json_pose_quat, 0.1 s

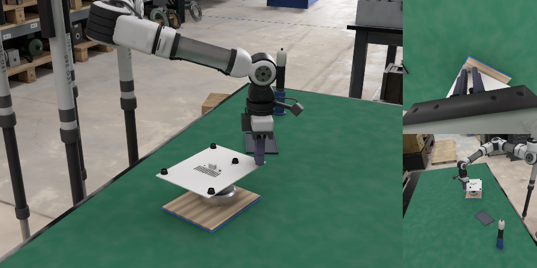R 750 -183 113, 1 0 -100, 48 -88 0, 12. Base. Camera 1153 -1236 670, -43 81 -40, 88 47 -1
{"arm": {"position": [0.750, -0.183, 0.113], "rotation": [0.001, -0.969, -0.246, -0.005], "gripper": 0.012}, "base": [0.000, 0.000, 0.000]}

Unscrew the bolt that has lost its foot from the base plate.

{"arm": {"position": [0.751, -0.183, 0.113], "rotation": [0.001, -1.000, 0.009, -0.003]}}
